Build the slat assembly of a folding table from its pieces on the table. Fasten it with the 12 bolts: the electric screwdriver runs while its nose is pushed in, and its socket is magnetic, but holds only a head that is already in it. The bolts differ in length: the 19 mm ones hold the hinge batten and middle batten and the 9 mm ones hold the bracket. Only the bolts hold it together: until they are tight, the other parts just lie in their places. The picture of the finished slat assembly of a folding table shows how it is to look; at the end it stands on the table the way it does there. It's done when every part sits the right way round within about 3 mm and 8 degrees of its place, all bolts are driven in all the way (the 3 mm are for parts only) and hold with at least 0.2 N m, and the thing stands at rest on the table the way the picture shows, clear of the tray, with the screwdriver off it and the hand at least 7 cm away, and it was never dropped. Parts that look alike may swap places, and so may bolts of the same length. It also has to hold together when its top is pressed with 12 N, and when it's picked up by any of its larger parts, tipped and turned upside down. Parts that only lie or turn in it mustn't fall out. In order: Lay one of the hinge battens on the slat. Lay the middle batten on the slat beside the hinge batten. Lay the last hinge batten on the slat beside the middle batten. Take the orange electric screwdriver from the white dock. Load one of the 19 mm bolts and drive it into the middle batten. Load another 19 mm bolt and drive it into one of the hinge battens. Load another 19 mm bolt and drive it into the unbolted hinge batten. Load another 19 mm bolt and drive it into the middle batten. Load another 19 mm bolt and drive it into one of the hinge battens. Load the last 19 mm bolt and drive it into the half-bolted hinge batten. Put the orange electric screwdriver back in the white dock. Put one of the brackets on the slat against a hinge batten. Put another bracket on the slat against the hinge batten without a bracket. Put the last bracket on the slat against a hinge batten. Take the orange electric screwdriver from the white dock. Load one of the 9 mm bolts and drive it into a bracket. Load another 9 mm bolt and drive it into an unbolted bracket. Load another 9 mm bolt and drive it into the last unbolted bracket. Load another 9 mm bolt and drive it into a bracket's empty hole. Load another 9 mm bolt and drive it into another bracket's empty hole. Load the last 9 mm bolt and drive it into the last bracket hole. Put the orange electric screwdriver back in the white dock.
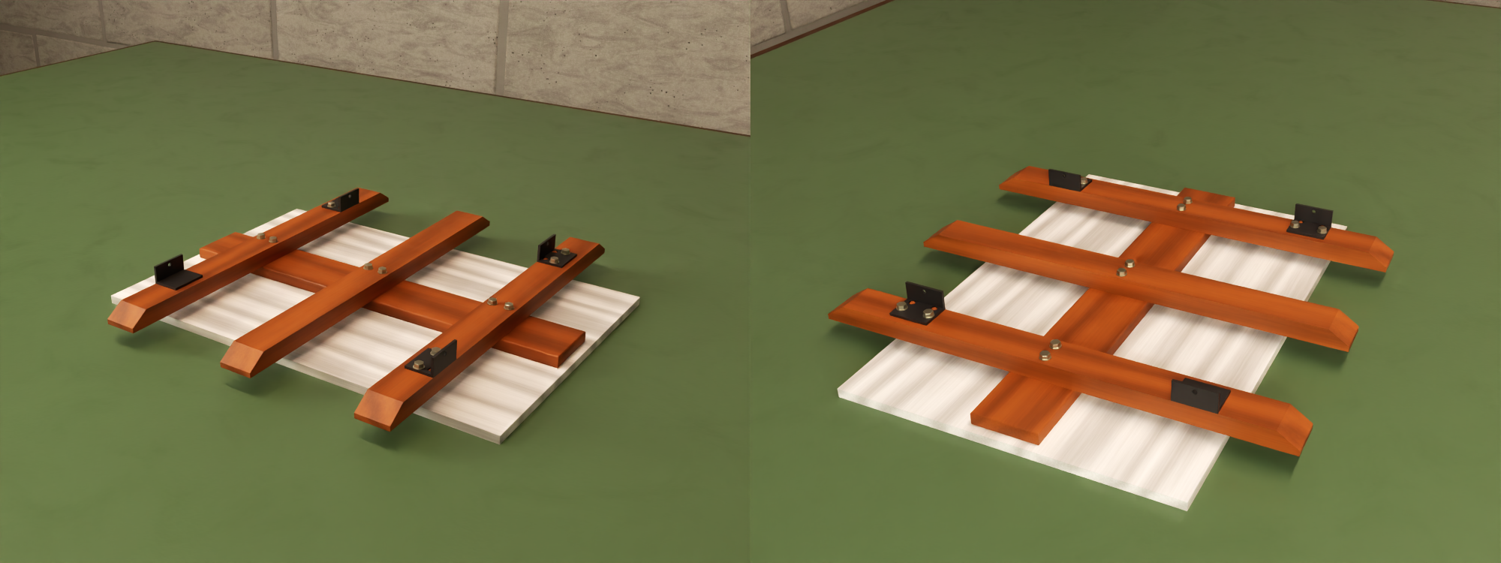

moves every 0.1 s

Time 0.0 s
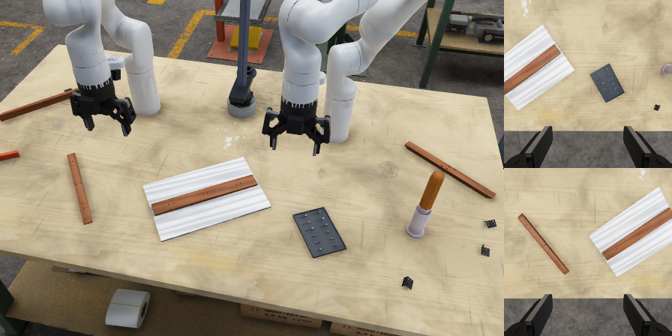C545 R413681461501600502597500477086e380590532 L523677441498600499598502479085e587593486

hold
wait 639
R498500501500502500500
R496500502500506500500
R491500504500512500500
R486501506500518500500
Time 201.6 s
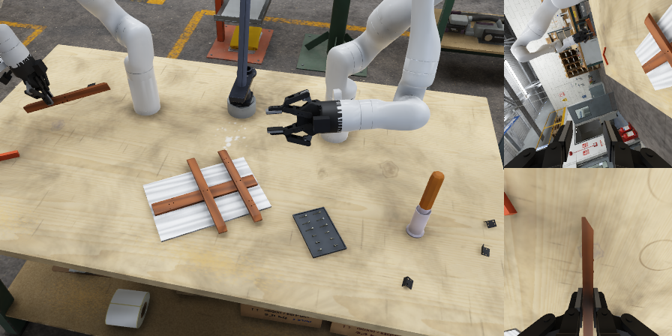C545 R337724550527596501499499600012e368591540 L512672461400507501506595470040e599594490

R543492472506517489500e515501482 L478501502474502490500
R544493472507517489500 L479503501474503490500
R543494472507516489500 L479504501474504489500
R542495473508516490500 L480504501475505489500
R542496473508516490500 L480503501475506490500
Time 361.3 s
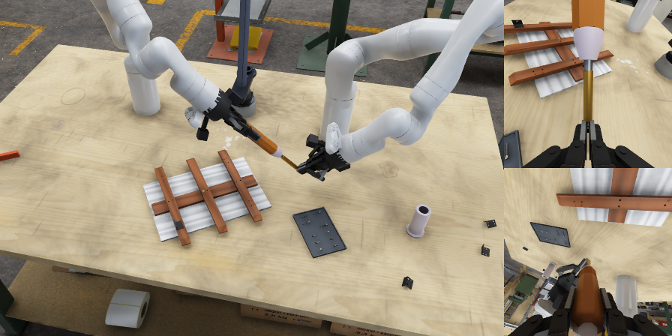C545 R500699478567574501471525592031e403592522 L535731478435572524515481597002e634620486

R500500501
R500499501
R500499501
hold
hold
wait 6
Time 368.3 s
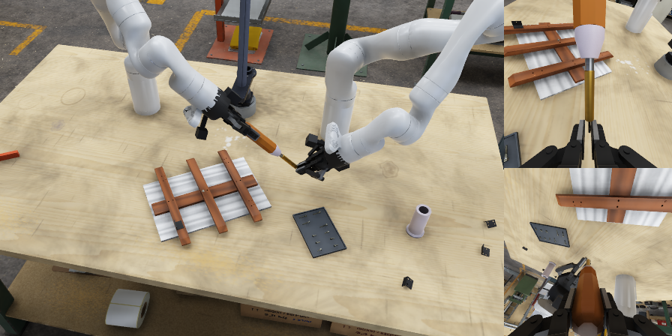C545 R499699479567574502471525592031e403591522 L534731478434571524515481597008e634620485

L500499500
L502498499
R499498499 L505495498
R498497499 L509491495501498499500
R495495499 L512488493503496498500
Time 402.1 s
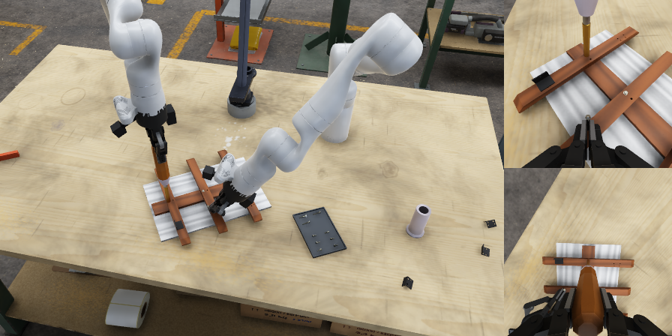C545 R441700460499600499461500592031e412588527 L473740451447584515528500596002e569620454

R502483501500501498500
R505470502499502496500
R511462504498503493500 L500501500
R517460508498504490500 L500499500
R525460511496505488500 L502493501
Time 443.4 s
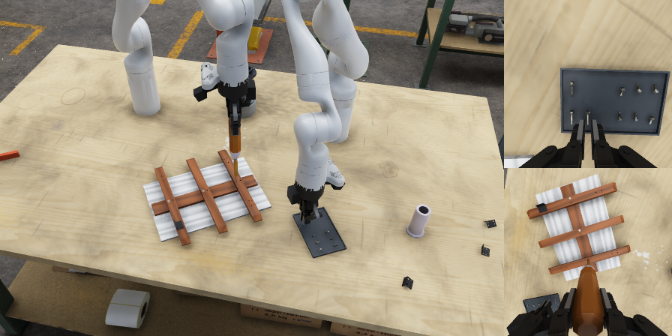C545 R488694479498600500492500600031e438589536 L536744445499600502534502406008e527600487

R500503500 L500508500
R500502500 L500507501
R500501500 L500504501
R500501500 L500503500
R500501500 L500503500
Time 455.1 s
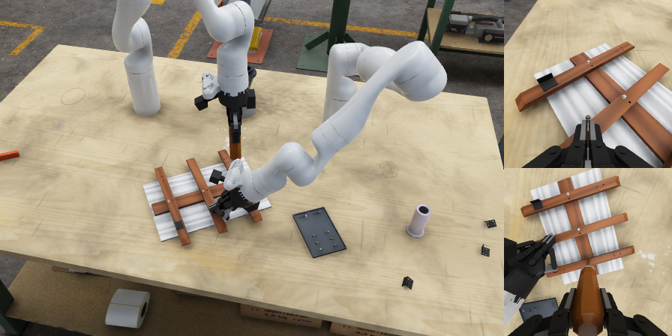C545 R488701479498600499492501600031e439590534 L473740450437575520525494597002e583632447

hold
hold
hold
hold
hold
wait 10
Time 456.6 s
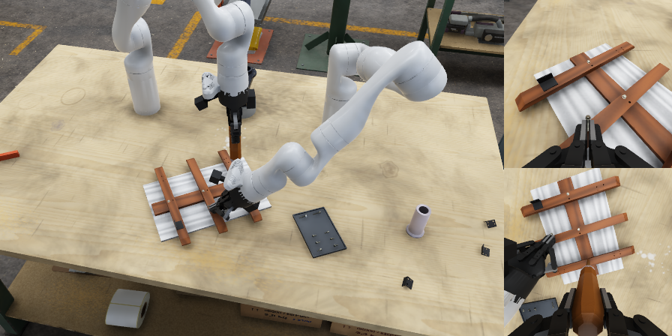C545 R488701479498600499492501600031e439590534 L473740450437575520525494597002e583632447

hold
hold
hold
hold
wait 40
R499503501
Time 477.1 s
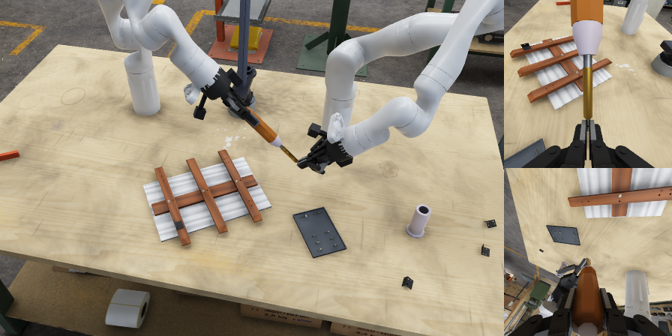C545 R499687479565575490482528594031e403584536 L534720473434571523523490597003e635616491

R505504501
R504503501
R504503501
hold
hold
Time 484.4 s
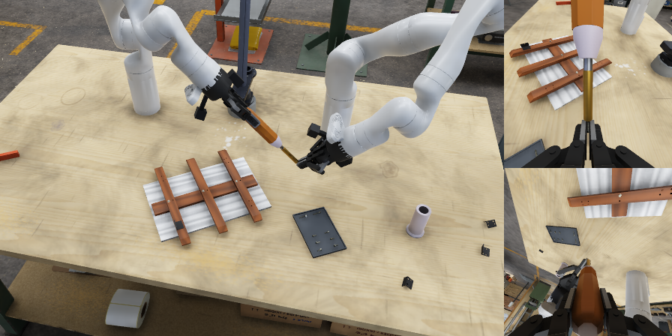C545 R500687479565576490482528594031e403584536 L534720473434571523523490597002e634615491

R500498501
R500498500
hold
L501499500
L503497499
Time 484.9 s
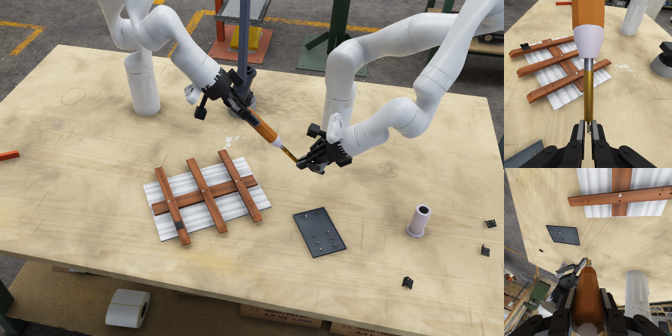C545 R500687479565575490482528594031e403584536 L534720473434571524523489597008e634616491

R499498500 L507493497500499500500
R497496500 L511489494502497498500
R492492500500500501500 L511489493505493496500
R486490499501500504500 L509492492509489493500
R479489497501500509500 L506497493512485491500
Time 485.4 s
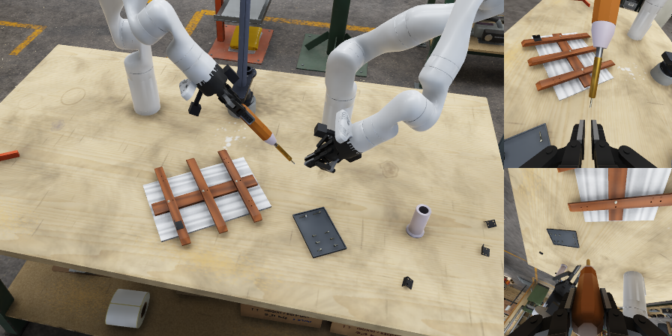C545 R495684479561578491480526594031e404583539 L538715470436574522509479597008e631609496

R473490494502500514500 L502500492514482489500
R468493492502500519500 L500502493514480489500
R465498490503500523500e525500502 L499503493513480489500
R464502490503500525500 L499504494513480489500
R464505489503500526500 L498505494513479489500
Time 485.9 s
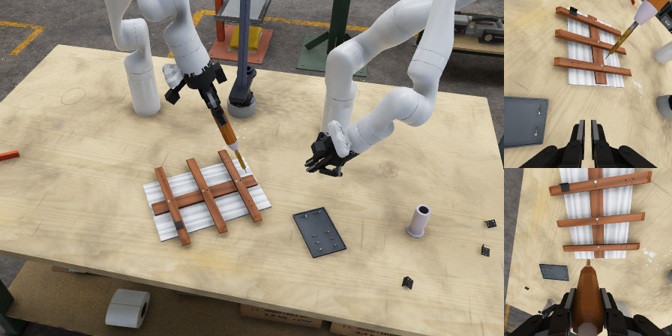C545 R477683475526597496472511595031e414582542 L538717466445581520468457584008e617599495

R468510489503500524500 L498505493513478489500
R475514490502500520500 L498505493512478489500
R483517494501500514500 L498505493511478489500
R491516497501500507500 L498504494511478489500
R497514499500500503500 L499504494510478489500
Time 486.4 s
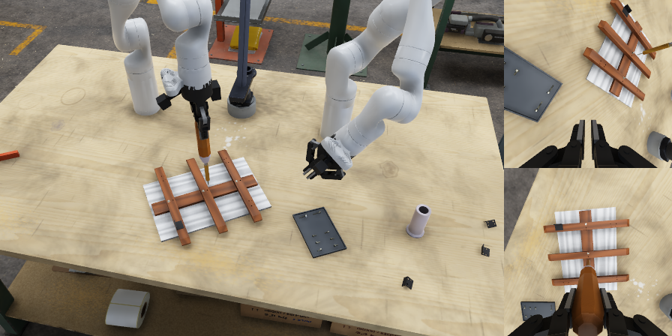C545 R467691471500600499471500596031e423587533 L538720462454587518429452552008e602593493

R499508500 L498504493509478490500
R500504500 L498504494509478491500
L498505495509478491500
L499505494508478491500
L499505495508478491500
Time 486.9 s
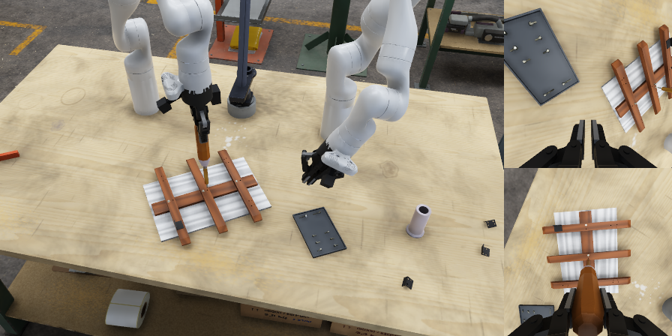C545 R467693471499600499471501596031e423587533 L538723458462591515409460509008e589590492

L498505495507478491500e466493501
L497505495507477491500e457493502
L498505494507476490500e456494503
L498505494507475490500e457496503
L498505494506474491500e457498504
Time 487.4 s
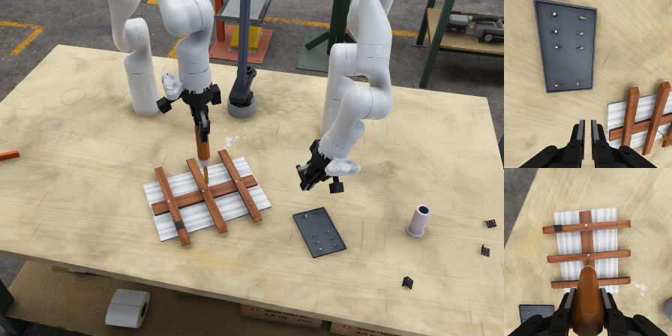C545 R467693471499600499471501596031e423587533 L537726456471595513410478462008e569587493

L498505495505474491500e458500505
L498505495505474491500e458502505
L498506495504474491500e457504505
L499507494504474491500e455507504
L498507495503474492500e454509505
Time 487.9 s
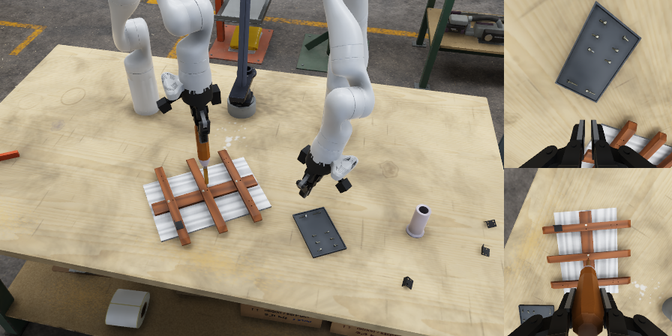C545 R467693471499600499471501596031e423587533 L536729454480597509434493425008e546589495

L498506495503474492500e453511506
L498506496502475493500e460511506
L499506494501476493500
L499507496501477494500
L498507496501476494500
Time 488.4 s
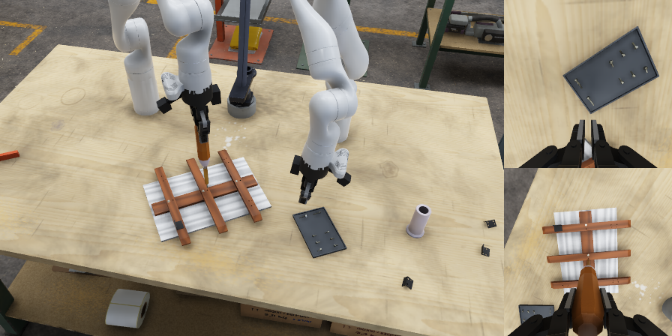C545 R467693471499600499471501596031e423587533 L535732452489599505479503402008e527594498

R500499500500500501500 L499506496501475494500
L499507497500475494500
L499508497499476494500
L499511499499479495500
L499513499499484496500
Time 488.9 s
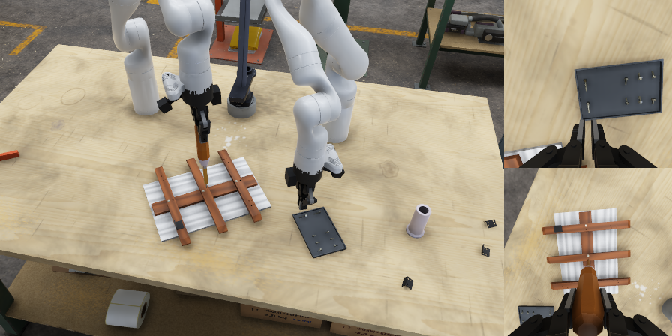C545 R467693471498600499471500596031e424587532 L535736451497600502520502402008e515600500

L500515500500490498500
L500515499500495499500
L501511499
L500507500
hold
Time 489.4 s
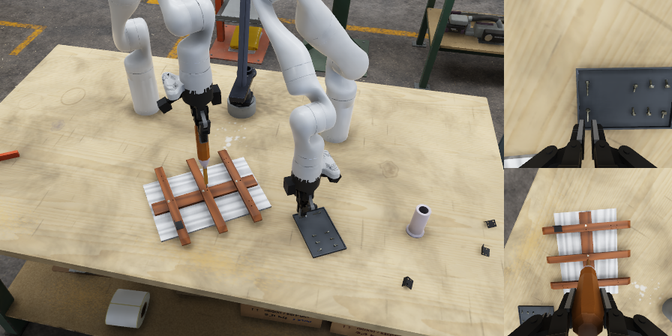C545 R467693471498600499471500596031e424587533 L534743451499600502529502404008e510605497

hold
hold
hold
hold
hold
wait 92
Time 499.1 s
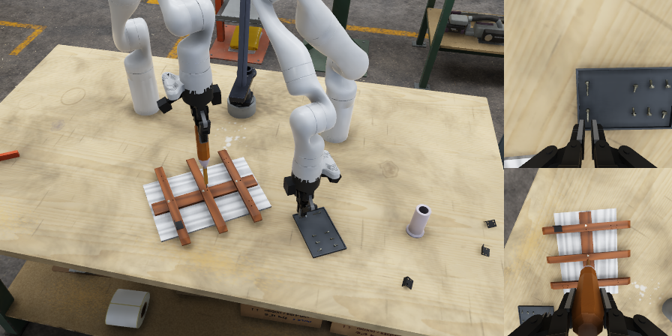C545 R467693471498600499471500596031e424587532 L535743451499600501529502404008e510605497

hold
hold
hold
hold
hold
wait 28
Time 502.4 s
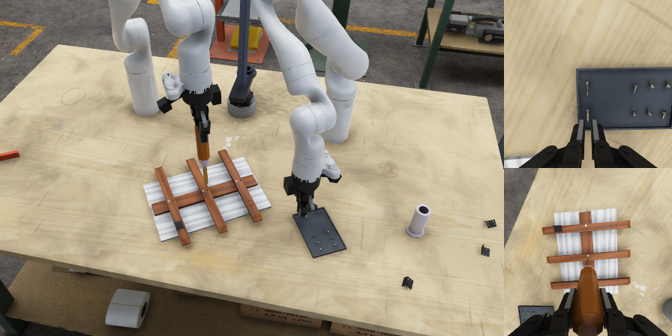C545 R467693471498600499471500596031e424587532 L535743451499600501529502404008e510605497

hold
hold
hold
hold
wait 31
L500500500500500500503
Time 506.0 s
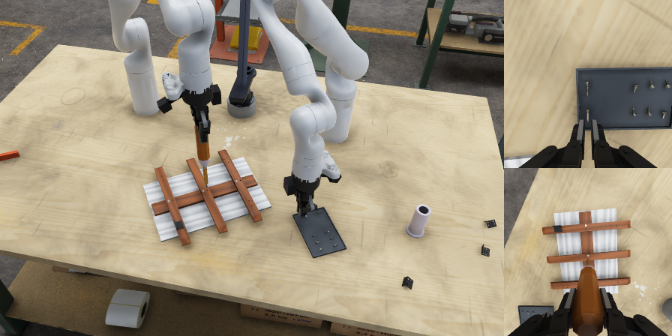C545 R467693471498600499471500596031e424587532 L535743451499600501529502404008e510605497

L500501500500502502503
R501500500 L500501500500505505503
R501501500 L501502501499508509496e533487483
R500502501 L501502501499511512500e549484477
R500502501 L502502501499512513500e556486474
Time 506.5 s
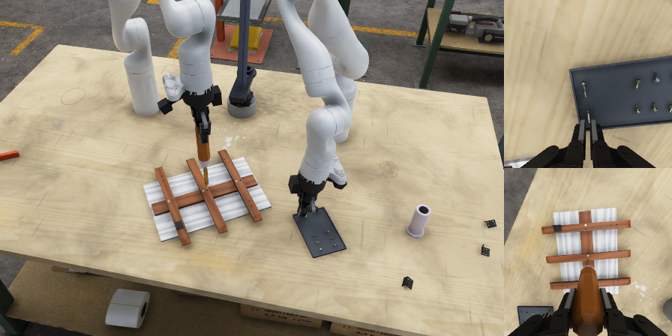C545 R467694471498600499471500596031e424587532 L535744451485599502515504401005e523601490

R500502500 L501501501499512513500e556490475
L501501501499512513500e554495476
R500502500 L501501500499512513500e553499476
R500502500 L501503501499512513500
R500502500 L501503500499511512500
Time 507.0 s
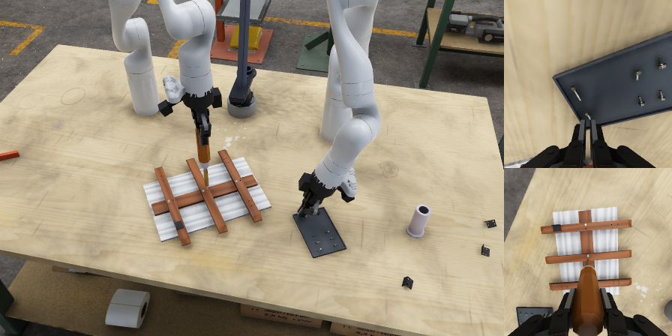C545 R467695471498600499471501596031e424587532 L536746451464593506492503400005e550599477

R500501500 L501503500499507508500
R500501500 L501502499499503504500
L501502500
R500500500 L503501499
L503501499
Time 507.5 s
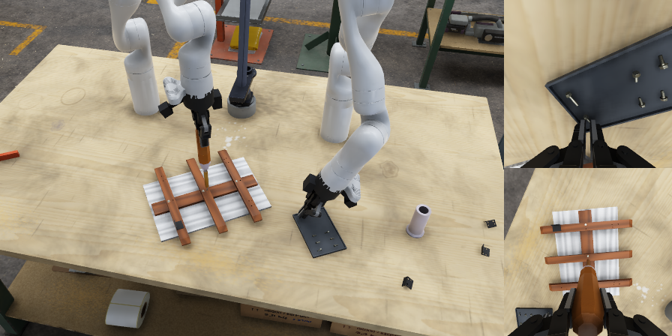C545 R467696471498600499471500596031e424588531 L537747451460591507487502401005e556601473

L504500499
L504500499
L503500499
L503500499
L503500499
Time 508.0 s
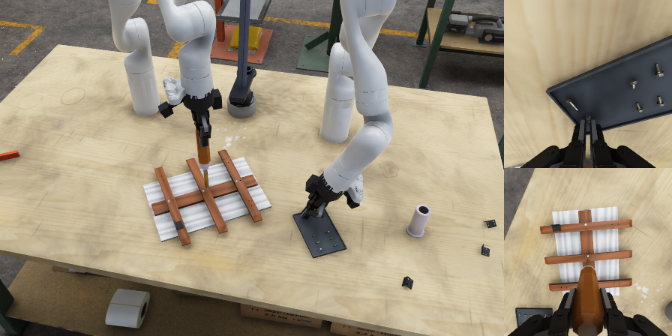C545 R467696471498600499471500596031e424588531 L539747450460591507487502401005e557601472

L503500498
L503500499
L503500499
L502500499500500498500
L501501499500500494500
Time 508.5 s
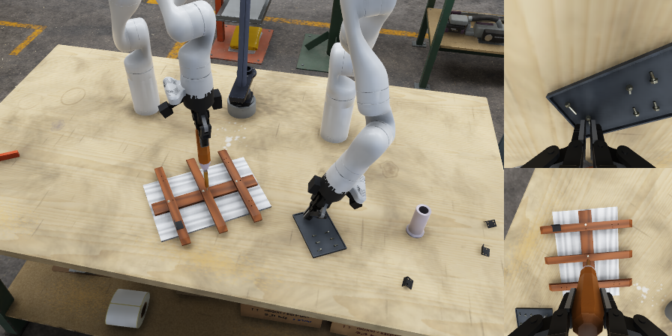C545 R467696471498600499471500596031e424588531 L540747449462592507487502401005e557601472

L500501500499500489500
L499502501498500485500
L498503501498500482500
L497503500498500481500
L497502499497501483500
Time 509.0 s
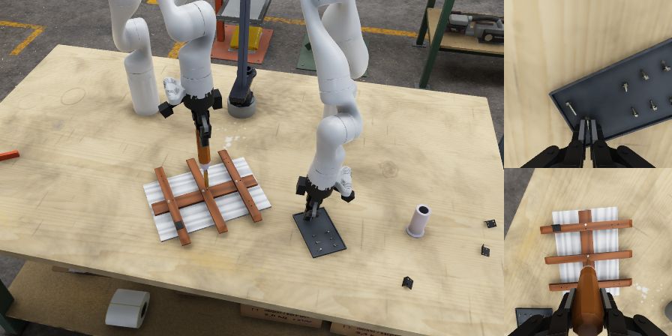C545 R467696471498600499471500596031e424588531 L539747449489599504488502401005e536599482

L498503500498501487500
L499502500499500491500
L500502500499500495500
hold
L500501501
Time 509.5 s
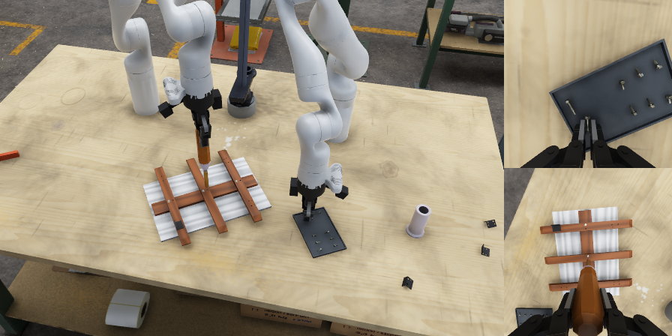C545 R467696471498600499471500596031e424588531 L539748449500600501488501401005e524601488

hold
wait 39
L500501501500500500495
hold
R500500500
R500502500
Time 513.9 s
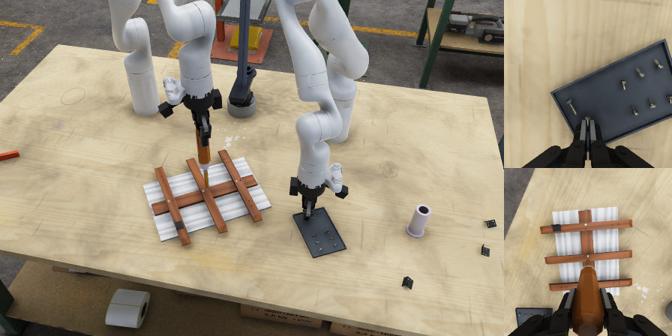C545 R467696471498600499471501596031e424588531 L539748450500600501488501401002e524601488

R500505500
R500506500 L499500499
R500506501 L499497499
R499505501 L500490500
R499507502 L500482500
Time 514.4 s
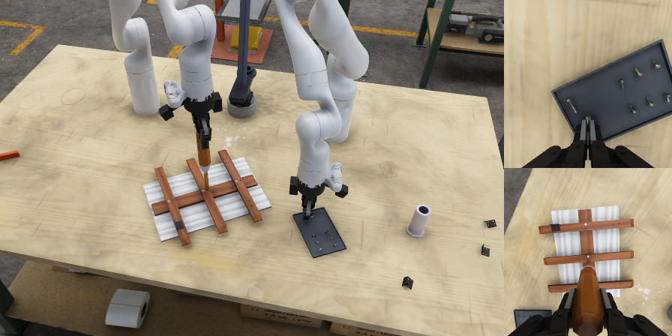C545 R467698471498600499471501596031e425588531 L538747450500600501488501401001e524600489

R499507502 L500472500
L500463499
R499506501 L500454499
L501449501
L501446500
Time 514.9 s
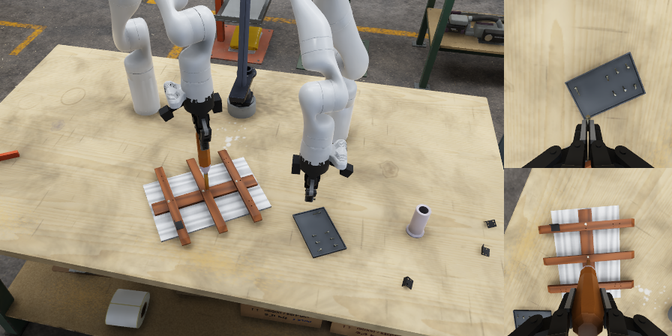C545 R467699471498600498471501596031e425588531 L539725449499600501488500401001e529590505

R499506501 L500447501
L499447500
L499447500
R499506501 L498449500502501500500
L497452500502504500500
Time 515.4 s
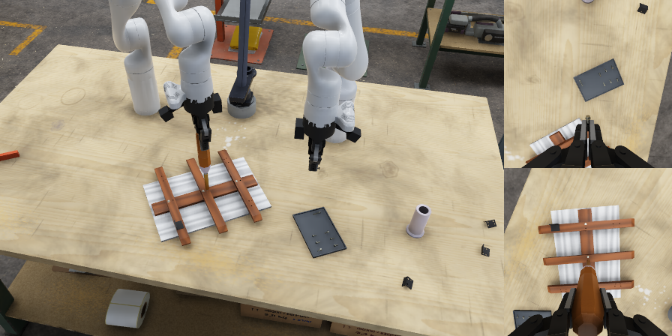C545 R467699471498600499471501596031e425588531 L538699450499600501488501401001e541582520

L495460499501509501500
R500506501 L490468499501515503500
L485479500501521505500
L482487500501525506500
L480496500500526506500
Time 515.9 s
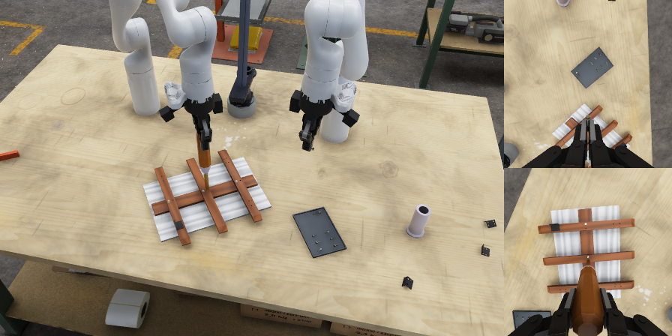C545 R467700471498600498471501596031e425588531 L533681449495600503462501407001e547580523

L478502501499526507500
R499506501 L477506501499526507500e504501493
L477509501498526507500e507500490
L476511500497526507500e509501489
L477513501497526508500e510501488
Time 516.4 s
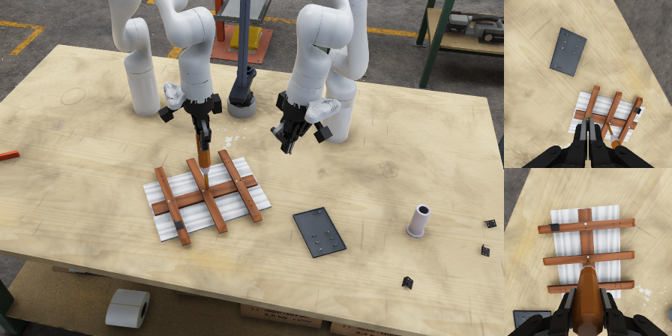C545 R467700471499600498471501596031e425588531 L520684449484599506420491441001e549580518

L478513501497526508500e510501486
L479514500496525508500e510502486
R500506501 L478515500495525508500e510502485
L479516501494526509500e511503484
L480517501494526509500e512504482
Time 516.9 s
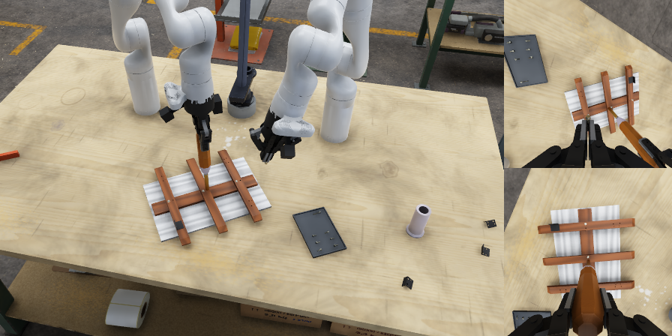C545 R467700471498600498471501596031e425588531 L507692449474596509404476486001e554582509

L480516500493525509500e513505480
R499506501 L480517500493524509500e514506478
L481517501492524509500e516507476
L482518501492525509500e518509474
L481518501491524509500e520512471
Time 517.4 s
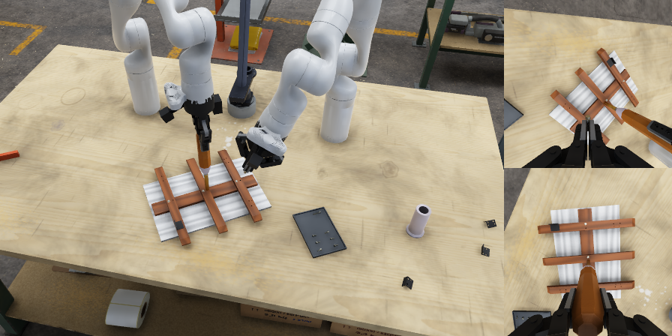C545 R467700471498600498471501596031e425588531 L497700449465593511412463530001e561586497

L481519501491524509500e522515468
R499506501 L482519501490524510500e522517467
L483519500490523510500
L483520500490523510500
L483520500489523510500
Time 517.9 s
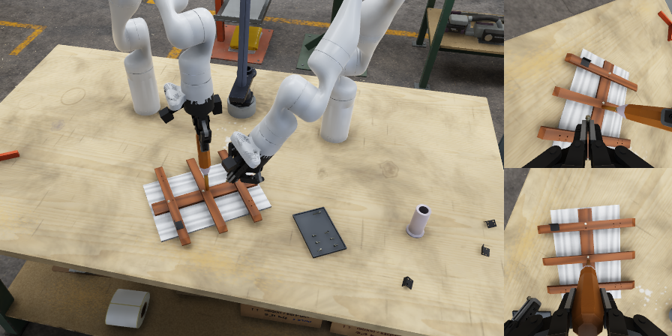C545 R467700471499600498471501596031e425588531 L486711449454588513446460574001e570595480

L484521500488523510500
L485521501487522510500
L486522501487522511500
L488522500487521511500
L489523500487521510500
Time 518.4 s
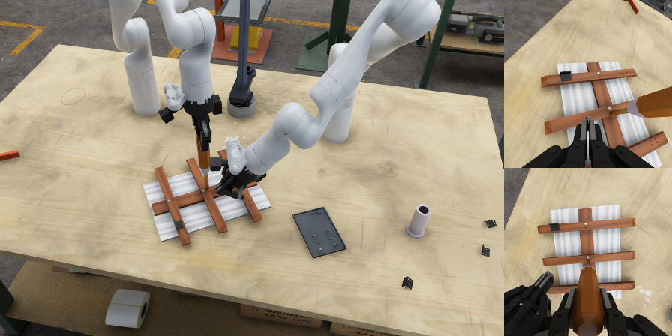C545 R467700471498600498471501596031e425588531 L477723450443581515490475596001e578609463

L490524500487520510500
L492525500487518510500
L495524500489514508500
L496522501493510505500
L499519500496505503500
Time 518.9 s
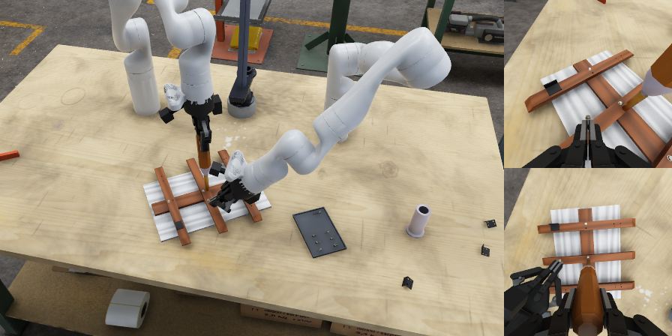C545 R467700471498600498471501596031e425588531 L473735451436575517522496598001e584628450

L500515499
L500510500
L500506500
L501504501
L501502501
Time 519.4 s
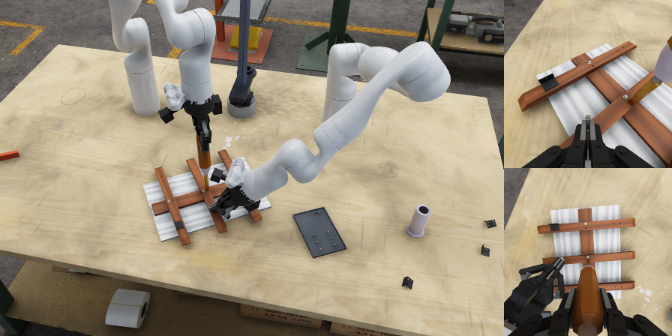C545 R467700471498600498471501596031e425588531 L473740451435574517523498597001e585632448

hold
hold
hold
hold
hold
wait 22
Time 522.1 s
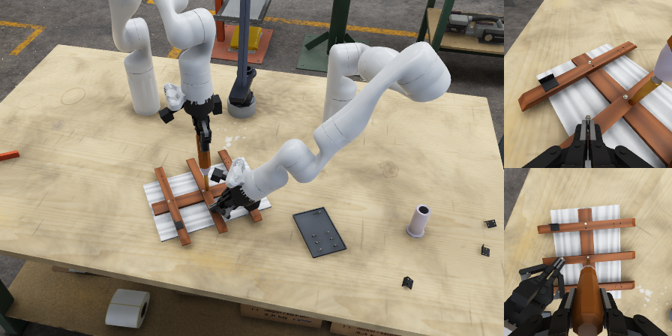C545 R467700471498600498471501596031e425588531 L473740451435574517523498597001e585632448

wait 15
R500503501
R500499500
R500493500
R495487499500501499500
R489477498499502497500
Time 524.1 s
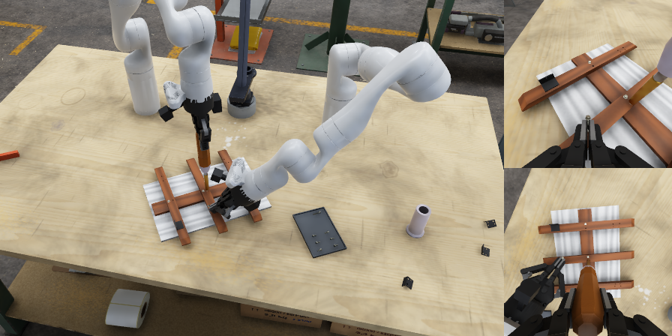C545 R467698471499600499471501596031e424588532 L473740451435574517523498597001e585632448

R480473495498503494500
R470474494497505490500 L500500500
R463475489496507488500 L501495499
R462475483496508487500 L503488497
R466476476496507487500 L508481493499500500500
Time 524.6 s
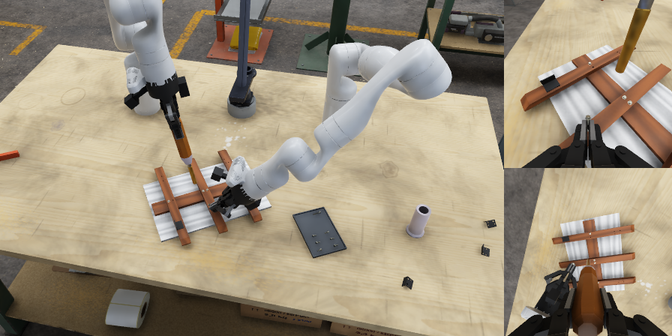C545 R451685466516598492482511598031e410582543 L474738450436575517523498597001e585631449

R472478469496507486500 L513477488498500501500
R484481463497508485500 L520476482497500502500
R497486459497508485500 L526480476497500502500
R512492459497507485500 L531484472496500503500
R525497462497507485500 L533488470496500503500
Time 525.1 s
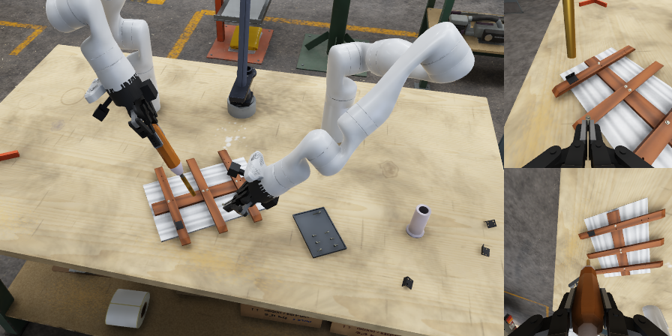C545 R445676447540590482500519598031e402584536 L486727440433574512523505597001e599626455

R536503470498507485500 L534492469496500503500
R544508478498507485500 L533493468496499502500
R544511485498506486500 L531493469496499502500
R540514490499504489500 L528494473497500502500
R530514493499503492500 L522496479498500502500
